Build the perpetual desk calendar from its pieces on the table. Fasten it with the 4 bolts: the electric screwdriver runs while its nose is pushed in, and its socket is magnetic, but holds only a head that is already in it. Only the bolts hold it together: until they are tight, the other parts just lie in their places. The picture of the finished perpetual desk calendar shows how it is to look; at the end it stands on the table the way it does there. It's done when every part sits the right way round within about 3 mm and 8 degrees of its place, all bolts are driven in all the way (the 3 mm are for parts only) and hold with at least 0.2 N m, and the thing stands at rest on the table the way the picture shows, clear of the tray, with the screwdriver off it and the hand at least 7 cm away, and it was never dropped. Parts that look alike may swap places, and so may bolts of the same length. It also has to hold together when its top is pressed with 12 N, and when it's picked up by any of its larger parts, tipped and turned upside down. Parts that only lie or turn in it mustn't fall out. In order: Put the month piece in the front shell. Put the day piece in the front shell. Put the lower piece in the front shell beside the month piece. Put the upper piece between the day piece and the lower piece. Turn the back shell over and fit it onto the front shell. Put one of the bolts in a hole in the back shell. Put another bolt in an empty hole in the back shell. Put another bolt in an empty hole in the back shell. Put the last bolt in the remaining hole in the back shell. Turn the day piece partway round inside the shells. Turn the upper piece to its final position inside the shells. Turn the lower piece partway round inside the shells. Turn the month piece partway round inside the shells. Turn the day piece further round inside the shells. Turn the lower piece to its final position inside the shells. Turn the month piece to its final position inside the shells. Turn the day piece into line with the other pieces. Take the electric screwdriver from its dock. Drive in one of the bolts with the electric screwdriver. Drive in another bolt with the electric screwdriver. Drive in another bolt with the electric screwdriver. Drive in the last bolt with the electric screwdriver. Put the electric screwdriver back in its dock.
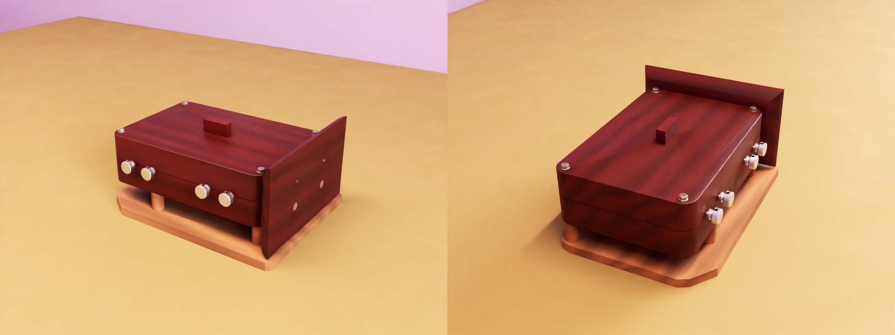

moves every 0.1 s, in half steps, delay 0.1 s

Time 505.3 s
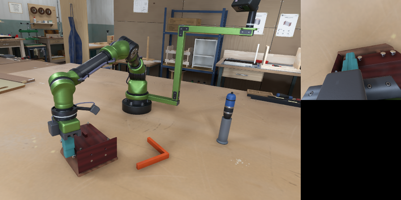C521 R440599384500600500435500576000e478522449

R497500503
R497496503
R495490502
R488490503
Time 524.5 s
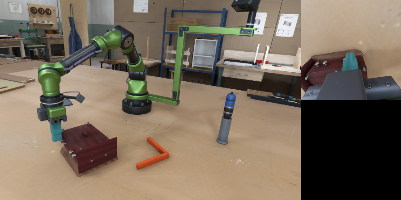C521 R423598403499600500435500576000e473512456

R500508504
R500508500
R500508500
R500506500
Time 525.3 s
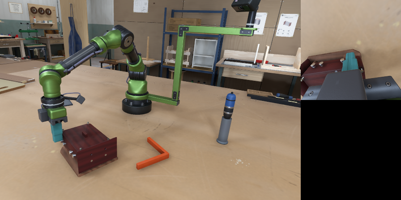C521 R423599404499600500435500576000e473512456

hold
R503498497
R503494497
R508492492
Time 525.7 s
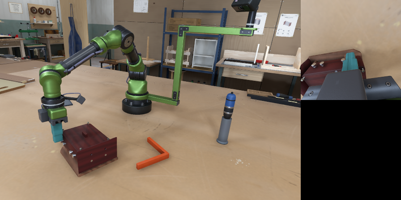C521 R424599404500600500435500576000e473512456

R512494488502500501514
R520498478502500501507
R526502470502500501509
R530502465503500503500
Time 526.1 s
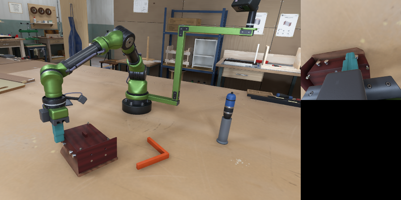C521 R426598401499600501435499576000e474513455

R533502464503500503510
R532502459
R532502459502500501504
R532498461503500503500
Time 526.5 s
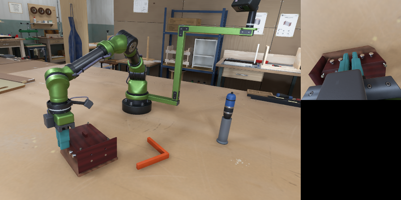C521 R433599393497600502435497576010e477517451

R531498463
R526500470502500501500
R521500476502500501500
R513502486
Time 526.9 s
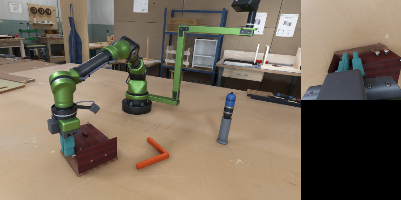C521 R439598385496600504435494576013e479522448

R505502493500500500505
R501506498
R500510500
R499512502
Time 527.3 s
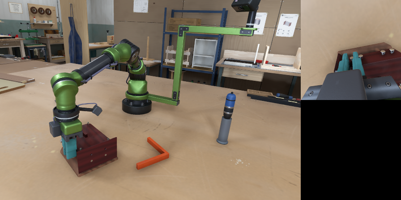C521 R441599383496600505435493576013e479524447

R499508502
R500504500500500500497
hold
R500500500500500500491
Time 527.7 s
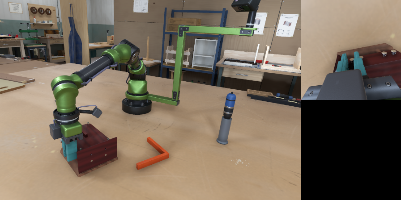C521 R441601383496600505435494576018e479525447

hold
R500500500501500503500
R500500500506500507500
R500500500509500508500
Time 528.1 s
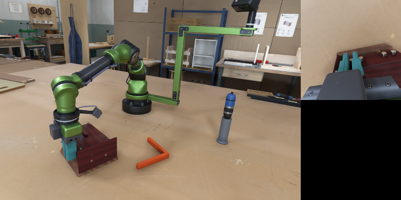C521 R441601383495600505435493576011e479525447

R500500500511500509500
R501500498511500509500
hold
R501500498502500501504
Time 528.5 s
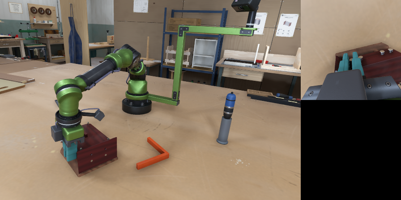C521 R441601383488598513436482575011e480530444

hold
R501498498498500499500
R501492498
R501486498
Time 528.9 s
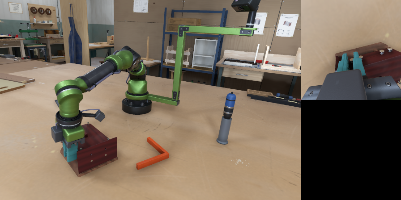C521 R441601383488598514436481575015e480530444

R503484499
R501488498
R500494500
hold
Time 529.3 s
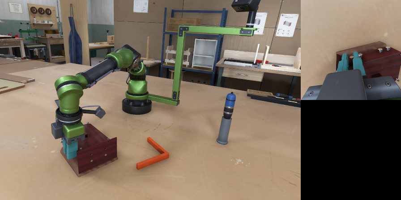C521 R442598383488598514436482575015e480529444

R500500500
hold
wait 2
R499500502498500499500
R498500504495500496500
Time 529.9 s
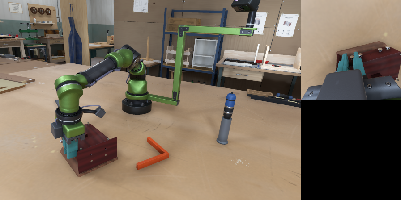C521 R442598383488598514436482575015e480529444

R496498505489500491500
R492498508482500486500
R491498511478500480500
R489498515473500476500
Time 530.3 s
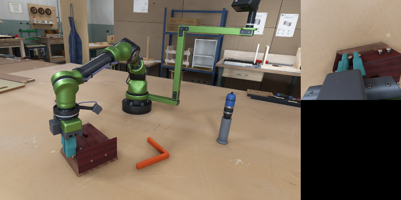C521 R440597384496600503435495576015e480523447

R487498514472500475500
R488498512472500475504e469462532
R490498513471500477500
R489496515473500478500
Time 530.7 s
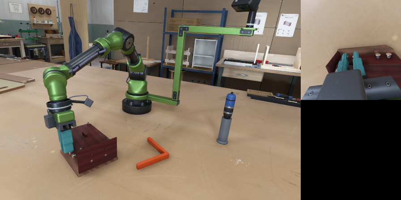C521 R438597387515597482437523574015e473514454

R491496511478500480497
R492498508484500487500
R496500505491500492500
hold
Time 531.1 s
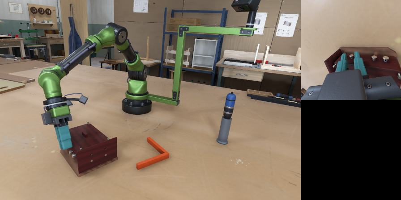C521 R436597389526591468441541569016e466509460

R503504499
R504510495
R504512495
R504514495
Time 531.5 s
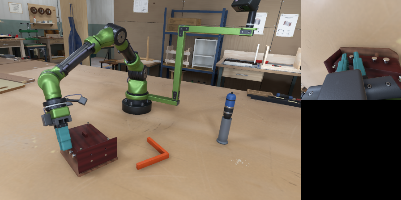C521 R436598389527591468441542569016e465510460

R504514495
R504512495
R502506496
R502504496
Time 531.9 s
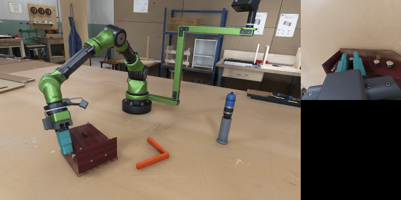C521 R437601388527591468441542569016e465511459

hold
hold
R500500500500500500493
hold
hold
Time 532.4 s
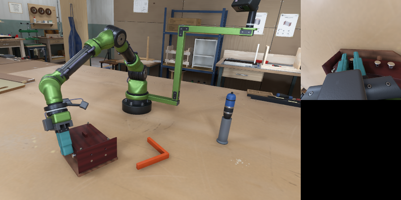C521 R438601388527591468441542569016e465511459

hold
hold
R500500500502500501497
R498500499505500504500
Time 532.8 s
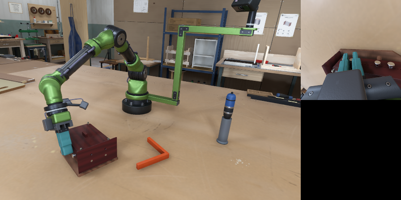C521 R437601388527591468441542569011e465512459

R498500499509500508500
R500500500512500512500
R500500500512500512500
R500500500509500508500
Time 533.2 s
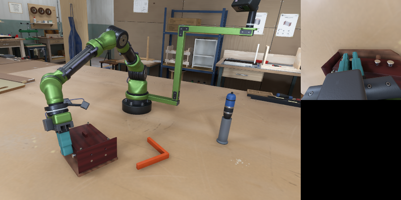C521 R437601388522594474439534571011e468512457

hold
R500500500502500501506
R500500500500500500500
hold
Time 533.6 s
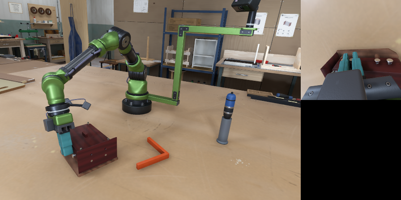C521 R437601388519596478438529573011e469513456

hold
hold
R499496502
R499492502
